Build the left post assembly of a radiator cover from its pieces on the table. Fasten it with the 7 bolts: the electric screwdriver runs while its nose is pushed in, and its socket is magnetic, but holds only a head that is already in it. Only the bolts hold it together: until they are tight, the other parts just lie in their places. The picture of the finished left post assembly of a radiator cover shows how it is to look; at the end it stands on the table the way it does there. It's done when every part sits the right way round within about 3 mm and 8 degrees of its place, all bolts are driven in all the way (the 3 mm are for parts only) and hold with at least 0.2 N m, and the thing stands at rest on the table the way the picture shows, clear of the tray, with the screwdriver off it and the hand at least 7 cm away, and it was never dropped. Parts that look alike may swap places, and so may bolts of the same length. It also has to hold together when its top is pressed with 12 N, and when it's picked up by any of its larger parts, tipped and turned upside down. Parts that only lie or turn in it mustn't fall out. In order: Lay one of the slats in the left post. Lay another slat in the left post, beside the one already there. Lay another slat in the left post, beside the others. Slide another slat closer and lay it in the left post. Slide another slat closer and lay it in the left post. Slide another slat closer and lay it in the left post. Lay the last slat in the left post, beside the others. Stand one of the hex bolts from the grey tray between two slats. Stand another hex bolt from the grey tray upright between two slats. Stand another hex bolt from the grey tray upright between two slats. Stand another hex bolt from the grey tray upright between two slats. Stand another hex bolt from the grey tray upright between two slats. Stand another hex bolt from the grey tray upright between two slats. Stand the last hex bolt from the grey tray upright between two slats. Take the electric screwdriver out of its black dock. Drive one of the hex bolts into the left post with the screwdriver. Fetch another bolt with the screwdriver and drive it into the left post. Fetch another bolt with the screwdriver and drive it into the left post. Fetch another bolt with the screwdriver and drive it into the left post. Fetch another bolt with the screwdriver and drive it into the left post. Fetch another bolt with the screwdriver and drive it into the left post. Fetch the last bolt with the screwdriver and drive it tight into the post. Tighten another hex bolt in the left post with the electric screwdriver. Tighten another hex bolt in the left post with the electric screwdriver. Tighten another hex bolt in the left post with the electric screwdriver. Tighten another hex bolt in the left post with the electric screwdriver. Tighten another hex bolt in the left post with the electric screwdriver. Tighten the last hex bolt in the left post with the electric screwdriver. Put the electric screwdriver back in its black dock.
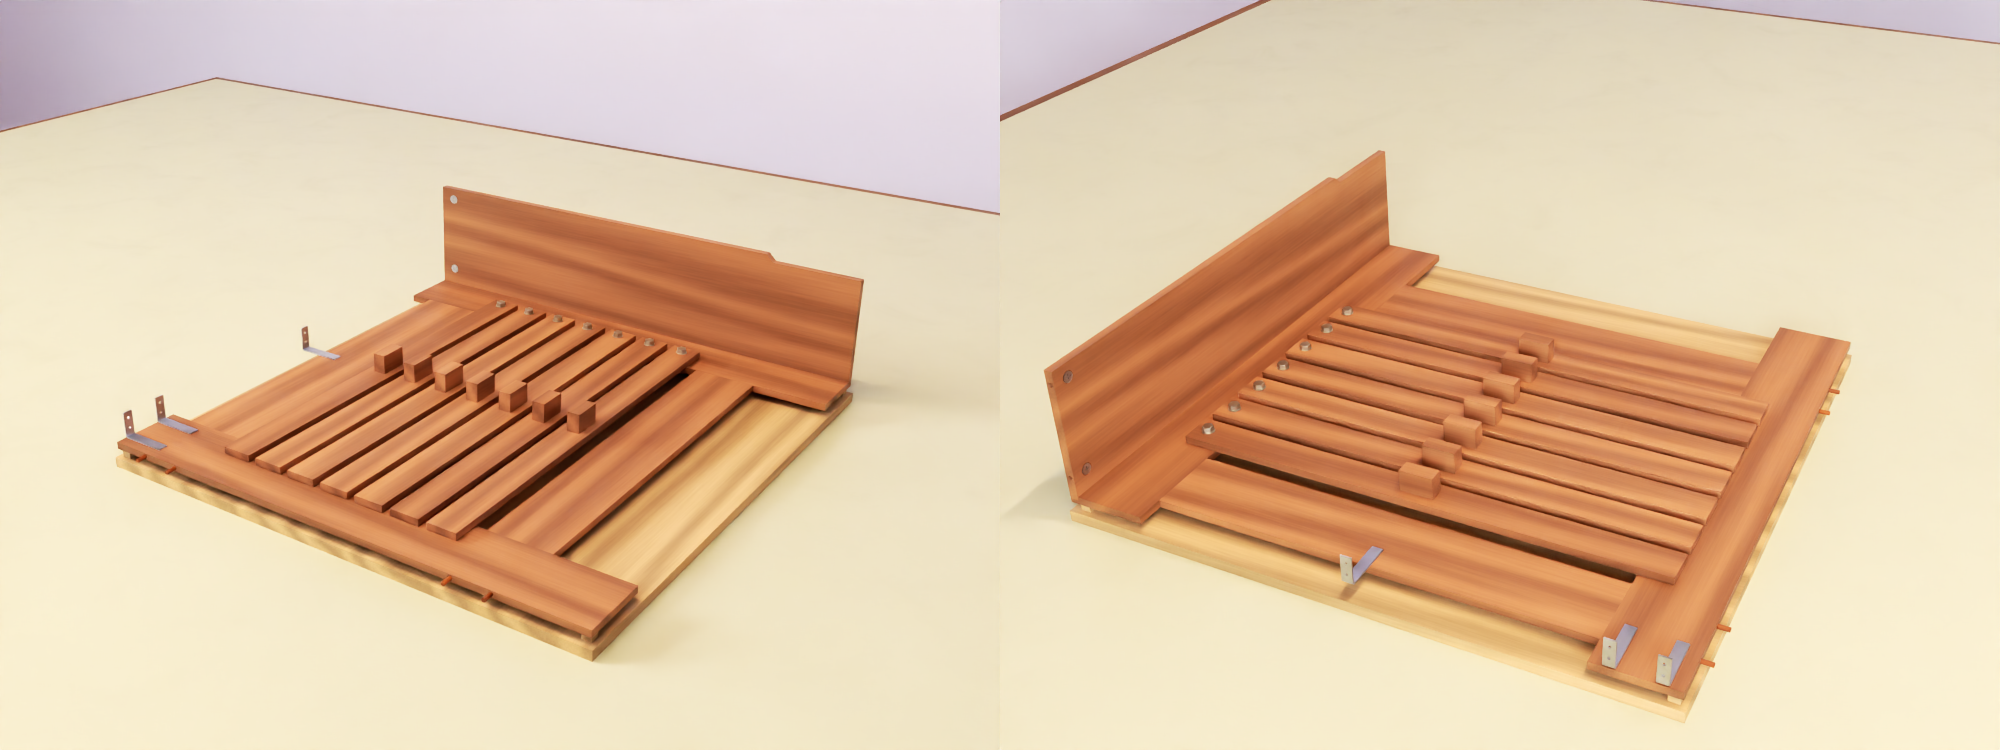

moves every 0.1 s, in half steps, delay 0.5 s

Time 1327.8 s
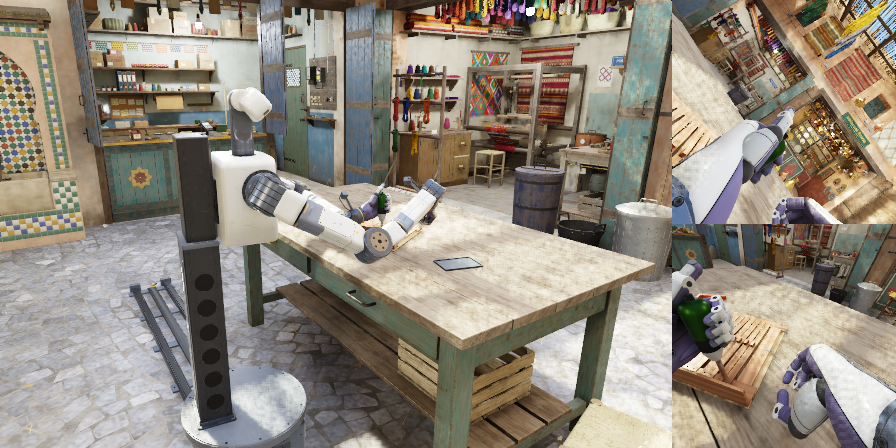C516 R571622668457587526552500586002t517535606i518559608m506543574r490540566l479539560e527611581 L557600684595478477479514403000t568406579i521454588m505460582r489463578l471454579e458604733

hold
hold
hold
hold
hold
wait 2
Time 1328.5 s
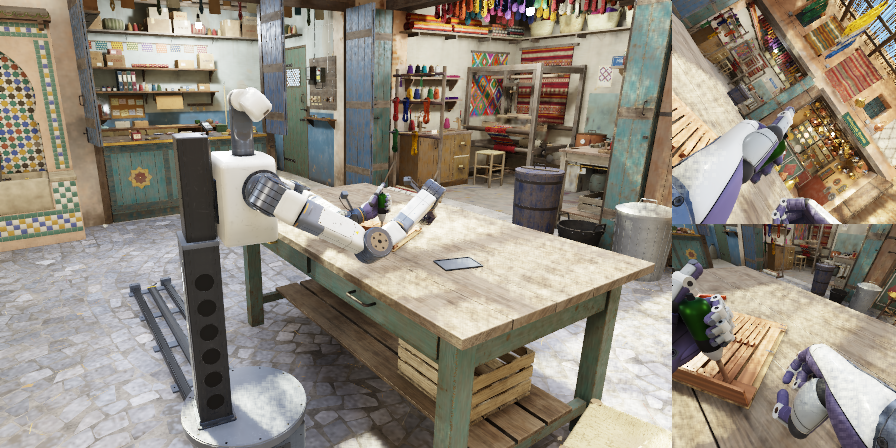C516 R571622668457587526552500586002t517535606i518559608m506543574r490540566l479539560e527611581 L557600685595478477479513403000t568406579i521454588m505460582r489463578l471454579e457604733

hold
hold
hold
hold
hold
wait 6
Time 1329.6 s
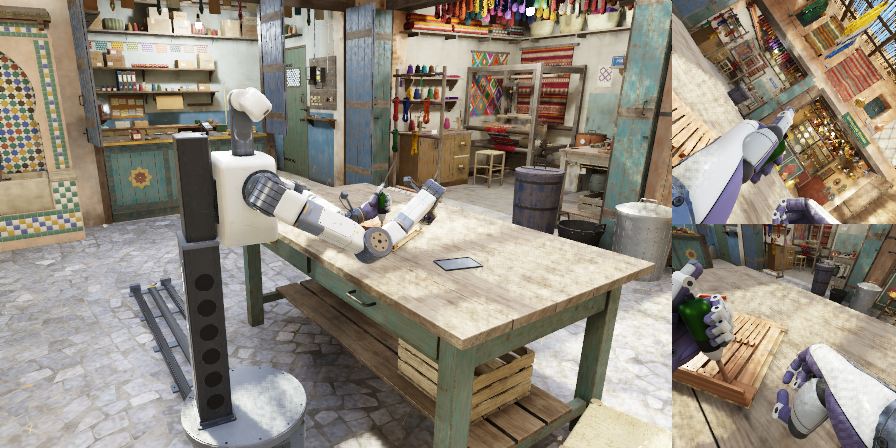C516 R571622668457587526552500586002t517535606i518559608m506543574r490540566l479539560e527611581 L557600685595478477479513403000t568406579i521454588m505460582r489463578l471454579e457604733

hold
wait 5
Lm500500495
hold
hold
hold
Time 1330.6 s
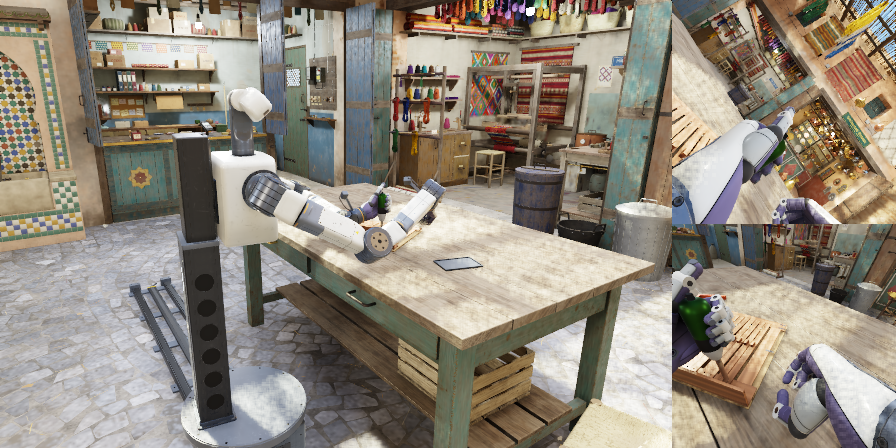C516 R571622668457587526552500586002t517535606i518559608m506543574r490540566l479539560e527611581 L557600685595478477479513403000t568406579i521454588m505460582r489463578l471454579e457604733

hold
hold
hold
hold
hold
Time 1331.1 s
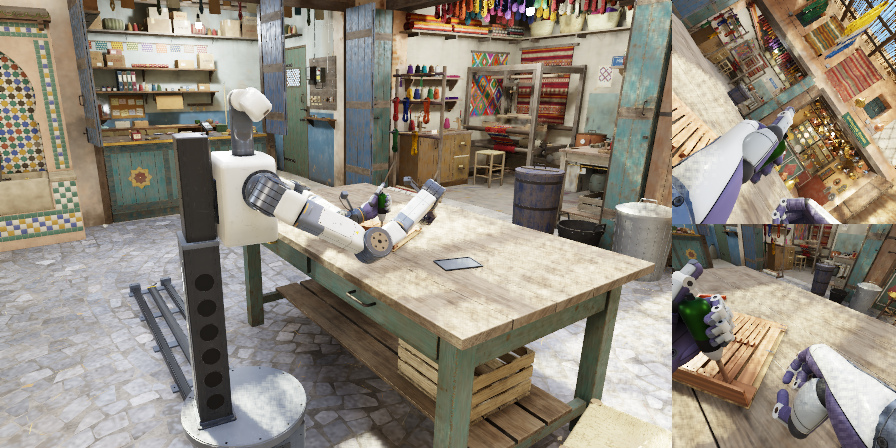C516 R571622668457587526552500586002t517535606i518559608m506543574r490540566l479539560e527611581 L557600685595478477479513403000t568406579i521454588m505460582r489463578l471454579e457604733

hold
hold
hold
hold
hold
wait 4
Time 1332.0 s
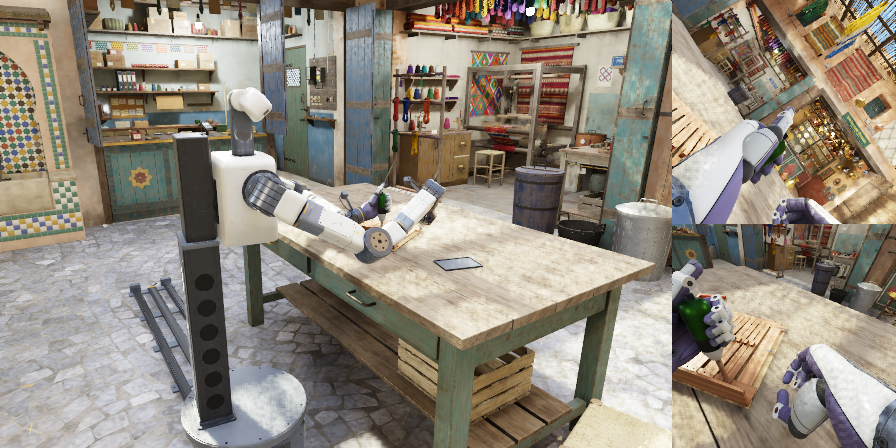C516 R571622668457587526552500586002t517535606i518559608m506543574r490540566l479539560e527611581 L557600685595478477479513403000t568406579i521454588m505460582r489463578l471454579e457604733

hold
hold
hold
hold
hold
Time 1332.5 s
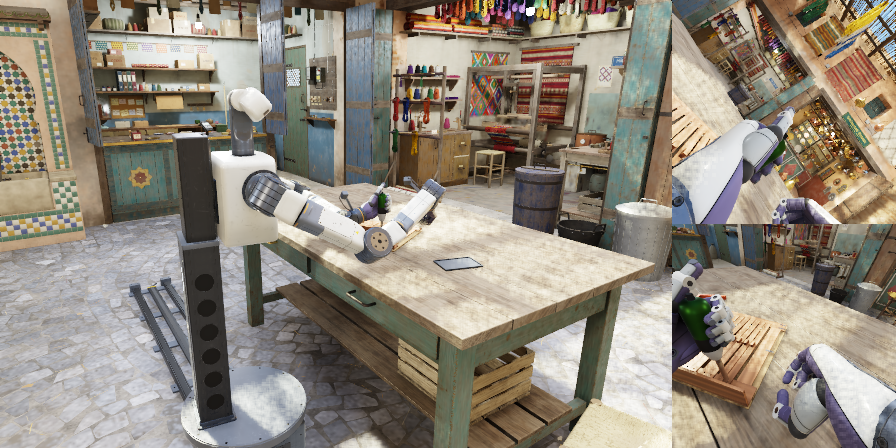C516 R571622668457587526552500586002t517535606i518559608m506543574r490540566l479539560e527611581 L557600685595478477479513403000t568406579i521454588m505460582r489463578l471454579e457604733

hold
hold
hold
hold
hold
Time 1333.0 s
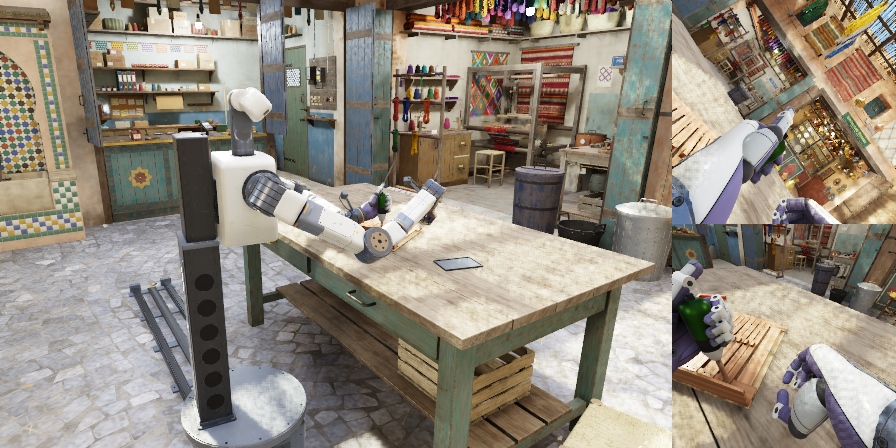C516 R571622668457587526552500586002t517535606i518559608m506543574r490540566l479539560e527611581 L557600685595478477479513403000t568406579i521454588m505460582r489463578l471454579e457604733

hold
hold
hold
hold
hold
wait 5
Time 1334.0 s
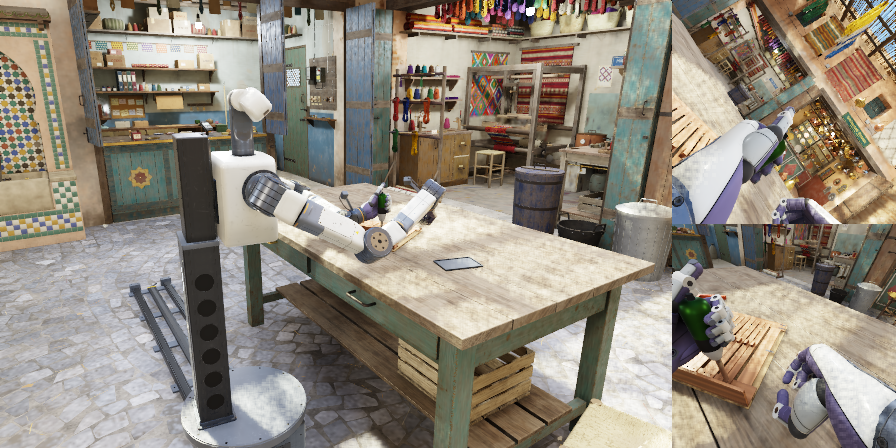C516 R571622668457587526552500586002t517535606i518559608m506543574r490540566l479539560e527611581 L557600685595478477479513403000t568406579i521454588m505460582r489463578l471454579e457604733

hold
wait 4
L500500500
L500504500
L500506498
L498506498
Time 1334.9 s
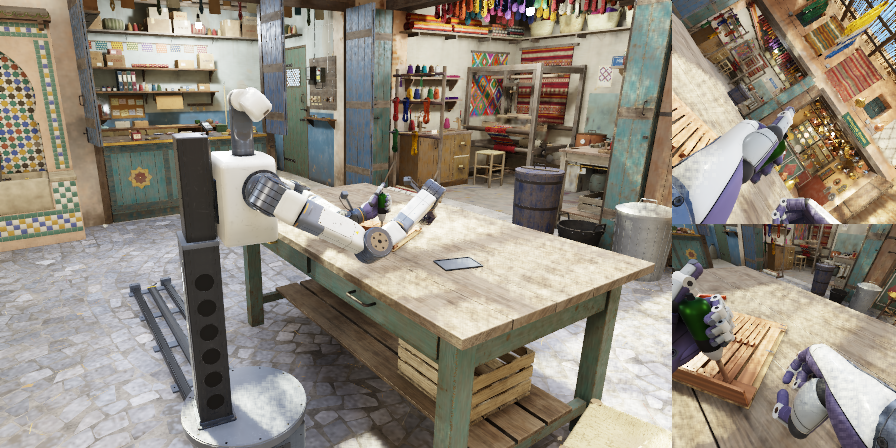C516 R571622668457587526552500586002t517535606i518559608m506543574r490540566l479539560e527611581 L557600685595478477479513403000t568406579i521454588m505460582r489463578l471454579e457604733

L500508500e502498500
L500510502
hold
L498508500
hold
L500508500
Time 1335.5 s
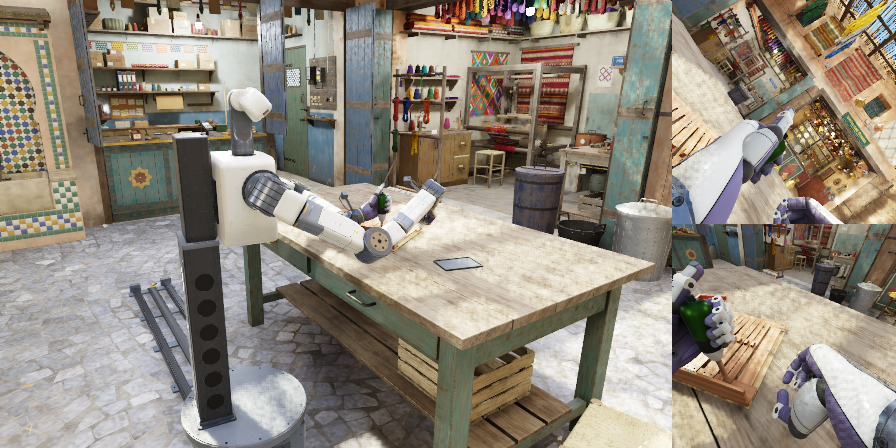C516 R571622668457587526552500586002t517535606i518559608m506543574r490540566l479539560e527611581 L557601685595478477479514403000t568406579i521454588m505460582r489463578l471454579e457605733

hold
hold
L502500500500500502500
hold
L498502500498500500500
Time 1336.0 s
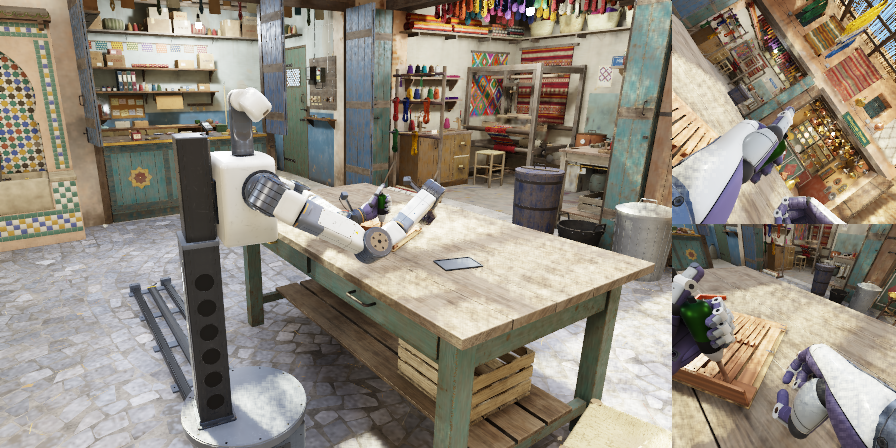C516 R571622668457587526552500586002t517535606i518559608m506543574r490540566l479539560e527611581 L557601685595478477479514403000t568406579i521454588m505460582r489463578l471454579e458604733

L498504500
hold
L500504500
hold
hold
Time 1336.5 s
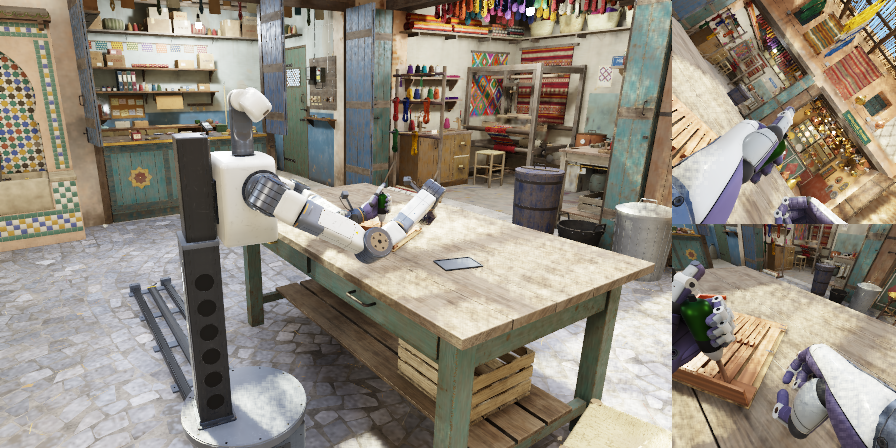C516 R571622668457587526552500586002t517535606i518559608m506543574r490540566l479539560e527611581 L557601685595480476479514403000t568406579i521454588m505460582r489463578l471454579e458604733

L498500500
L498496500
L500494500498498498500
hold
hold
hold
